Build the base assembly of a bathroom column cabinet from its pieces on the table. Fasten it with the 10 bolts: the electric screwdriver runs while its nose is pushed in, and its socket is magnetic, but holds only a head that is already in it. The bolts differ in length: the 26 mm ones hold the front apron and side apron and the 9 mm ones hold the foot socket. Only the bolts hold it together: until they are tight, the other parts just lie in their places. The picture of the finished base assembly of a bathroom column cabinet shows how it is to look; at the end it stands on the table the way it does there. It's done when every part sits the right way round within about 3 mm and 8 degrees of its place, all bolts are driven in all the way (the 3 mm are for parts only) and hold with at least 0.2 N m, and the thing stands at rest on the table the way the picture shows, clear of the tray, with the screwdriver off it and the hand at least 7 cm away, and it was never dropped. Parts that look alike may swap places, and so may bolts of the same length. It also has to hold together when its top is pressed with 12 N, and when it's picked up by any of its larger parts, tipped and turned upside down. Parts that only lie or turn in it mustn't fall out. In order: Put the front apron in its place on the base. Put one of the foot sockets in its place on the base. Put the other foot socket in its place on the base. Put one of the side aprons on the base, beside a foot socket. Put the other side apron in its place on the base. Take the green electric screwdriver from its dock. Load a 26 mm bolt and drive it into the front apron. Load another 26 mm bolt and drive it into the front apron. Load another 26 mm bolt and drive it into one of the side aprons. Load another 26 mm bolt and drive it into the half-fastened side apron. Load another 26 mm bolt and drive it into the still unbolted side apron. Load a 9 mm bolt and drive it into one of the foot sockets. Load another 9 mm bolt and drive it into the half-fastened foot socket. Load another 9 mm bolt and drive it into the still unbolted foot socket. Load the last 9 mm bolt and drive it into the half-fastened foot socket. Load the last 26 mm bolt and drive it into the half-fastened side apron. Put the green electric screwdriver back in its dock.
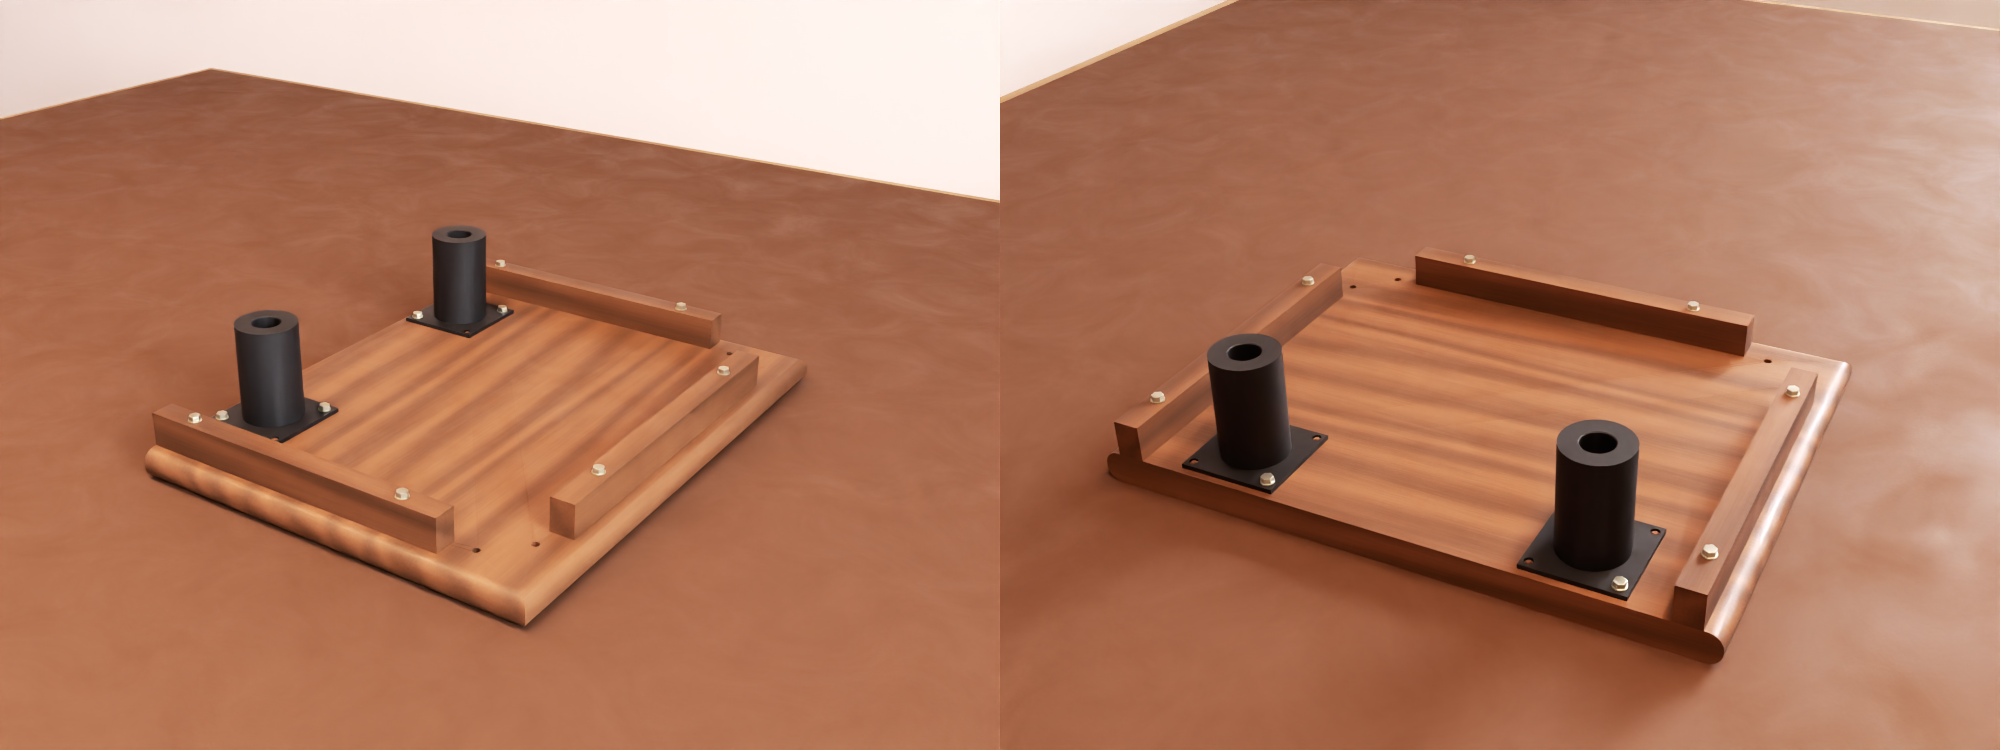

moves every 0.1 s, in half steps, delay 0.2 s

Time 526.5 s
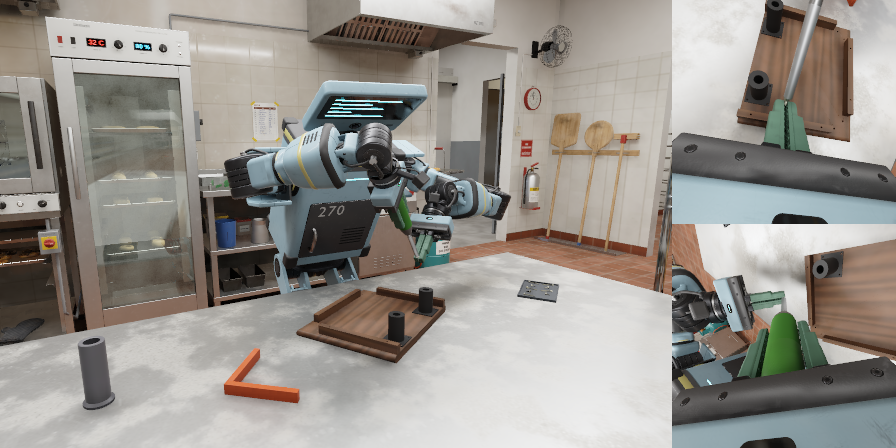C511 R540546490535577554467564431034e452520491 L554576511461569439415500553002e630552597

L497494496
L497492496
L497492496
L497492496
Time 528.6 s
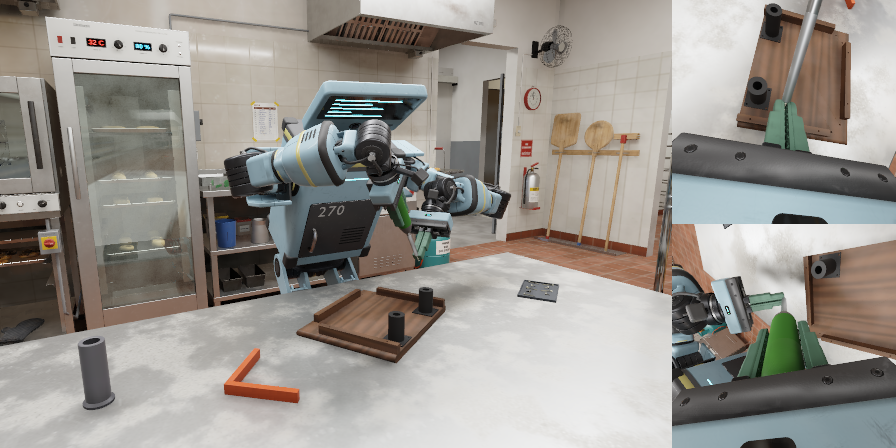C511 R540544489535577553466563430034e452519491 L553574509461569439416500554002e629551594

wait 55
L499498497497500501515
L499498497497500501509
L498498499
hold
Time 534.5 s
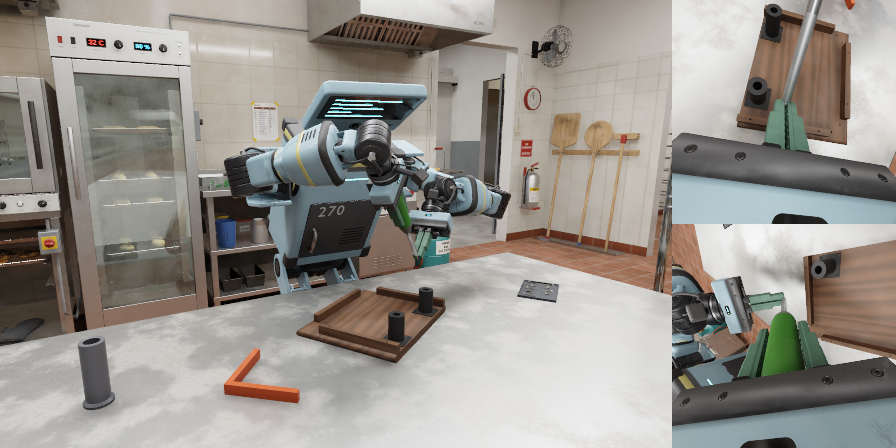C511 R540545489535577553466563430034e452519491 L553574509461569439416500553007e629551594

hold
hold
hold
L504498506500500500504
L507492512
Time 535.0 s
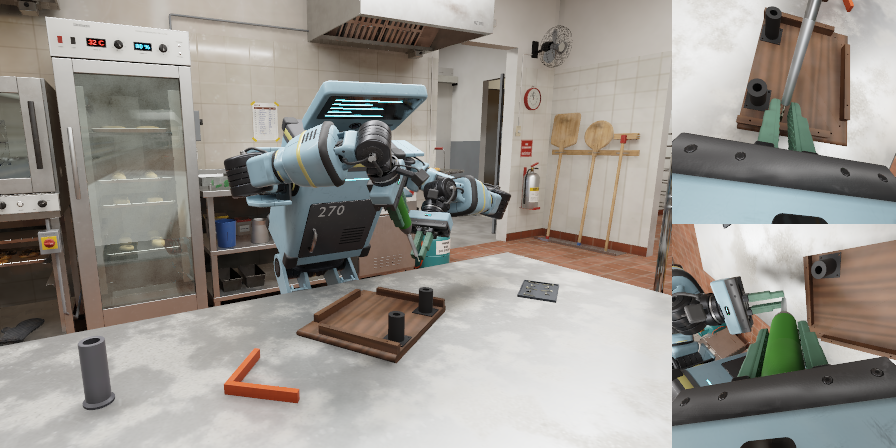C511 R540545489535577553466563430034e452519491 L553573509461569439416500554011e629551594

R497498501 L516488517502496501497
R495500502499500502500 L528488520504492500500
R482500500493504505500 L545494522509482500500
R465502499488506510500 L561500521514474498500
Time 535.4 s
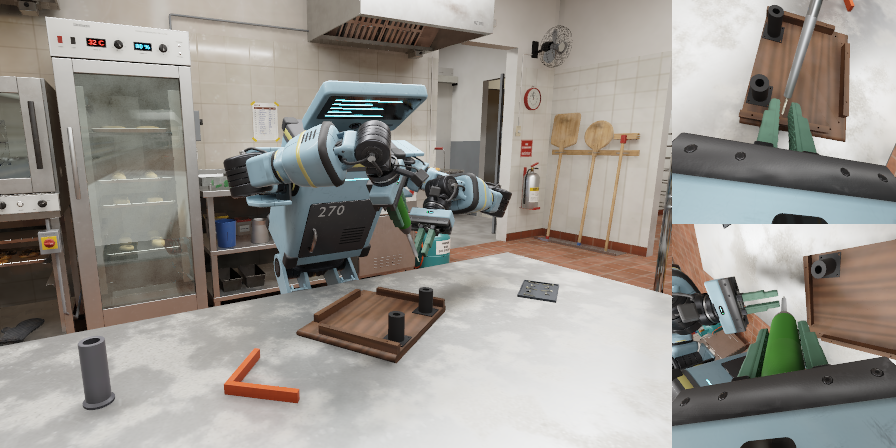C511 R540545489535577553466563430034e452519491 L555572511462569438414499552012e631550597

R441502498483510516500 L577508520517464497500
R423502498476512522500 L587516518520458496500
R410500498470514525500e428466511 L593520519522454495503
R401502498469516527500 L596520518524454496500
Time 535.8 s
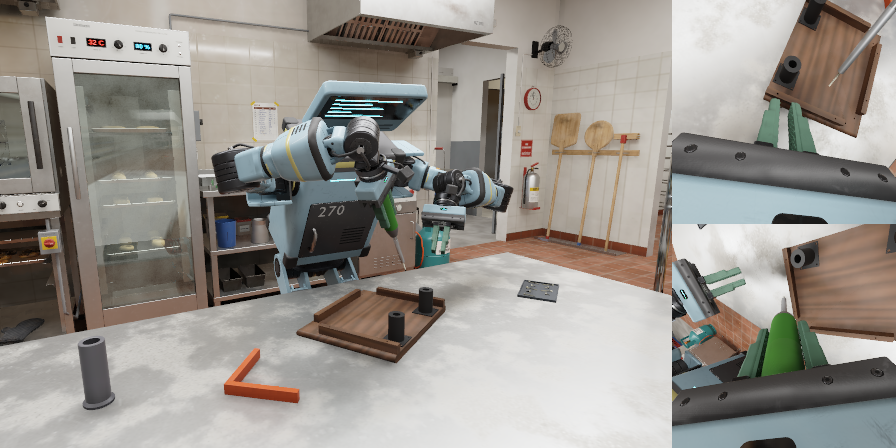C511 R530546489530586542456551426034e445517491 L570573516477576439405496531012e634547603

R396502498468518529500 L594522517524454496497
R399504497470518530500e436476522 L591524518524452496500
R411504499474514525500 L591518518522454500500
R427510500479512521500 L591518520521454502500
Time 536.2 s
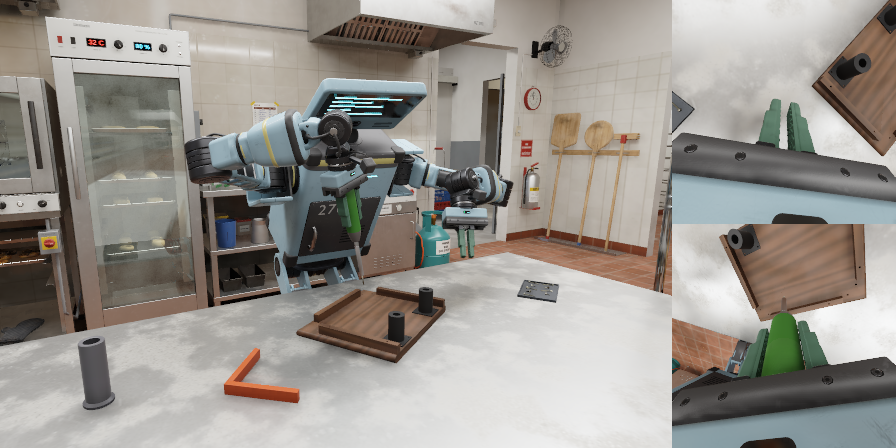C511 R508547489514598516439522424034e429511494 L590577520499586450400496496010e637544608

R449514500484508514500 L591518520521454503500e505484513
R469522500491504509500 L587526522521454508500
R486518502497502505500 L586524524519454511500
R495514502 L585524526519454516500
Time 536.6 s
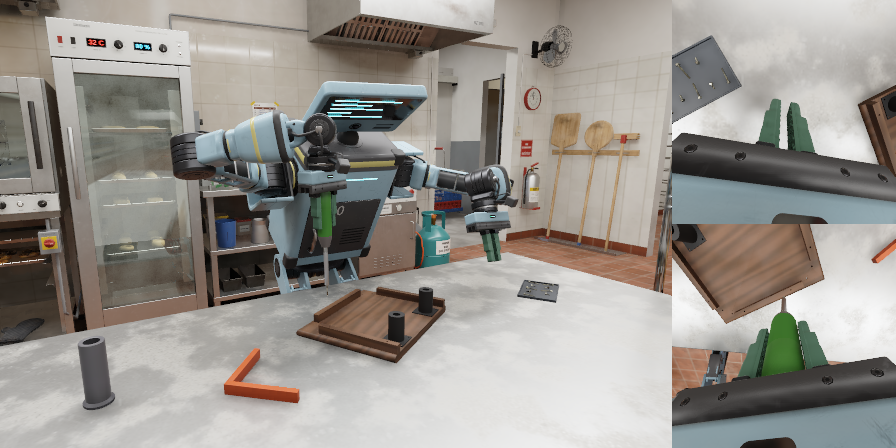C511 R494550489501600501432502427034e419508498 L610581524511593466408497461010e638543610

L584520523517454515500
L584518523517454515500
L583520521517454515500
L582522520516456512500
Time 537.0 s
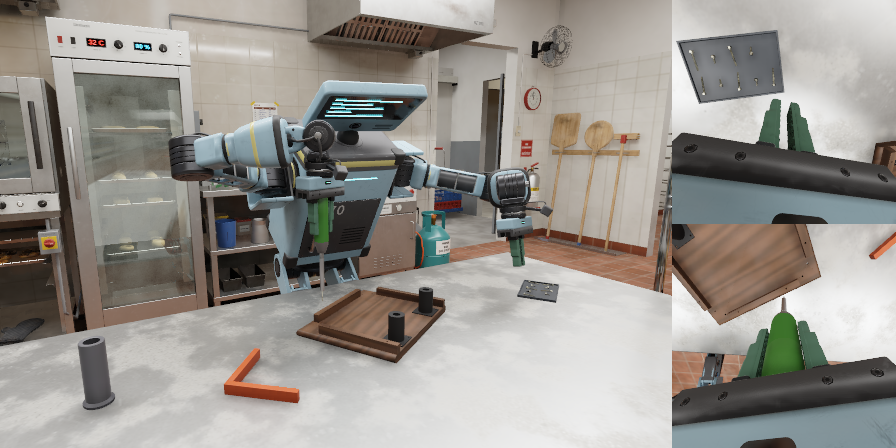C511 R493553489500600501431500428034e418509498 L629586529509598483427495431010e639543614

L570526516514462511500
L556530514511468510500
L536532509508480506500
L520530505505488503500
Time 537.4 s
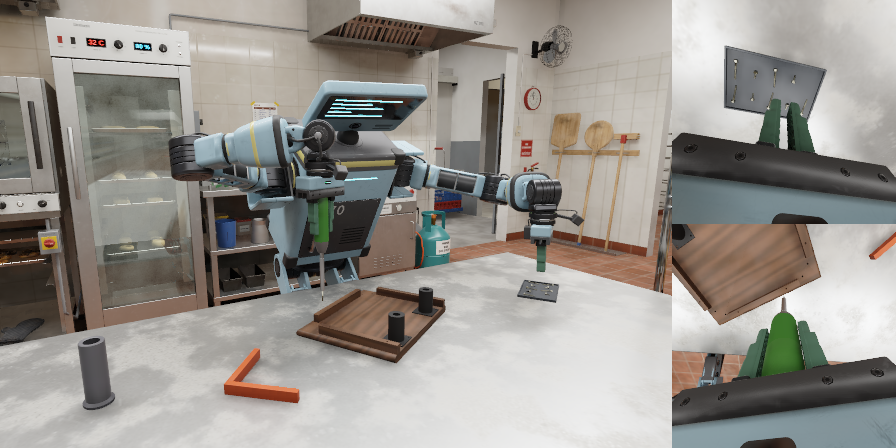C511 R493553489500600501431500428034e418509498 L645592533502600497453498412010e639543612

L508524502
L503518499
hold
hold
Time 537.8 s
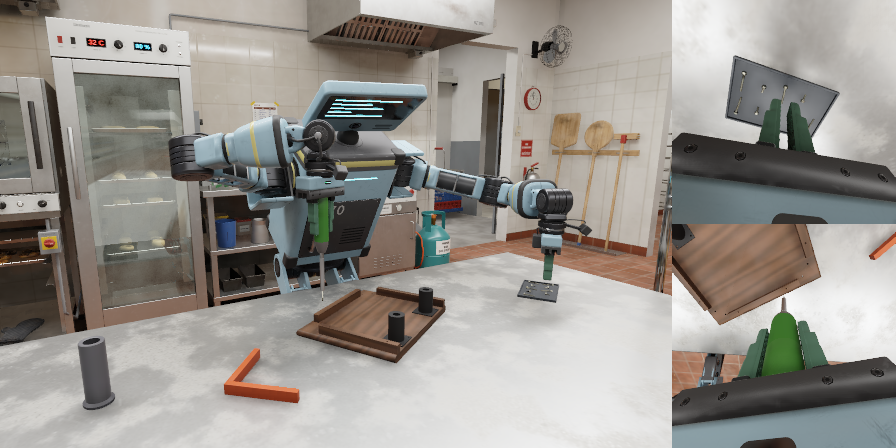C511 R493553489500600501431500428034e418509498 L649597534500600500460500408010e638545611

hold
L499500502
hold
hold
hold
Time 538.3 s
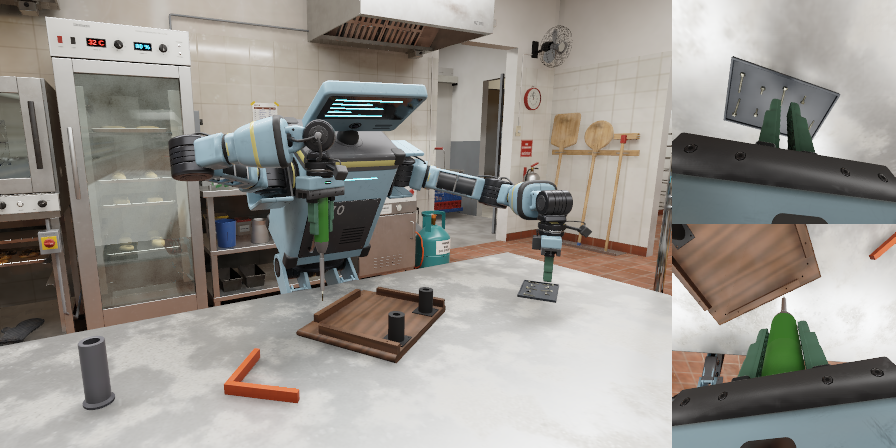C511 R493553489500600501431500428034e418509498 L649598534500600500460500408010e638546611

hold
L500500500
hold
hold
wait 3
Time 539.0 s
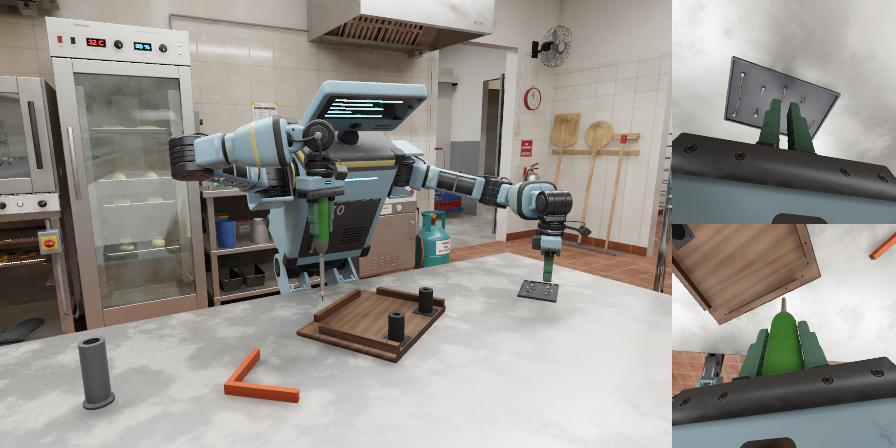C511 R493553489500600501431500428034e418509498 L649598534500600500460500408010e638546611

hold
hold
hold
hold
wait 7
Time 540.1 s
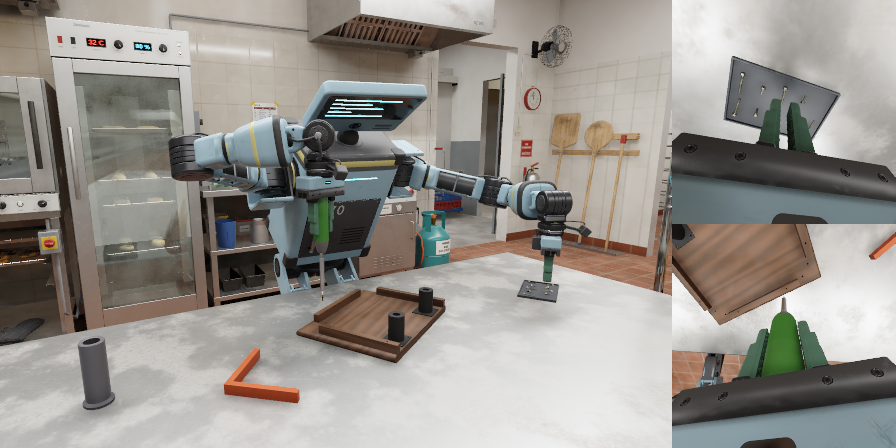C511 R493553489500600501431500428034e418509498 L649598534500600500460500408010e638546611

hold
hold
hold
hold
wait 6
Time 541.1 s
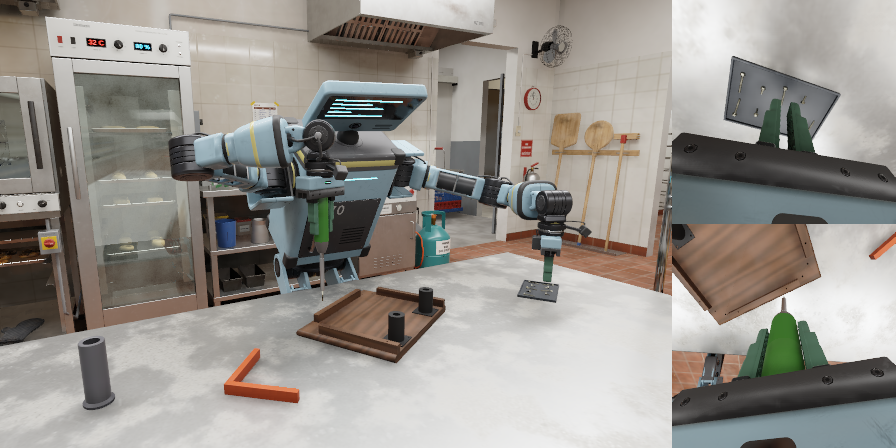C511 R493553489500600501431500428034e418509498 L649598534500600500460500408010e638546611

hold
hold
hold
hold
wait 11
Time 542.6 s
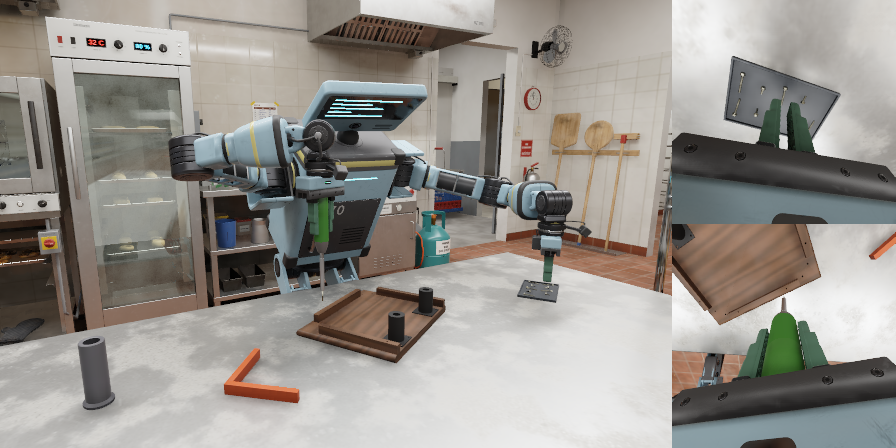C511 R493553489500600501431500428034e418509498 L649598534500600500460500408010e638546611

hold
hold
hold
hold
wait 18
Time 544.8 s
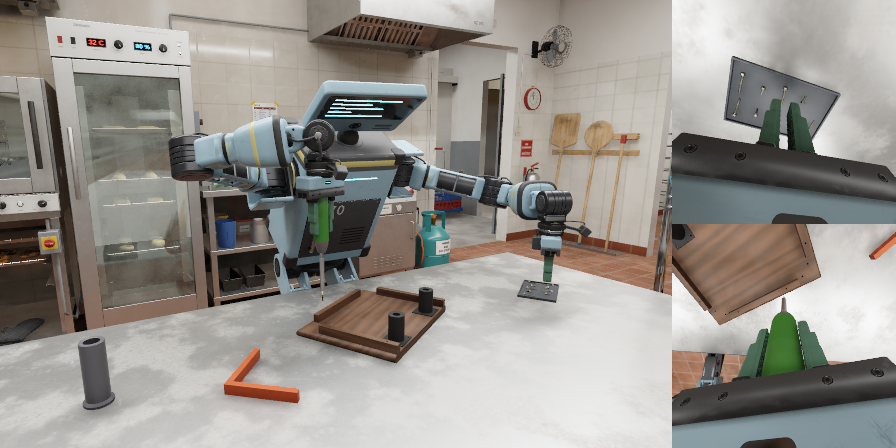C511 R493553489500600501431500428034e418509498 L649598534500600500460500408010e638546611

hold
hold
hold
hold
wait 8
